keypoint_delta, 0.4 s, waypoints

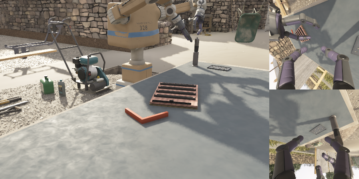R 371 218 1681, 58 81 3, -5 0 100, 62, tips 0 -40 146, 0 39 147. L 426 162 1716, -26 69 -67, 57 67 48, 39, tips 0 28 146, 0 -28 147. Base. Camera 1196, 0 33 95, 100 0 0

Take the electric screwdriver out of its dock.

R500500499500500497500500506t500500500i500500500 L500500500498497497503503501t500500500i500500500 B467583502
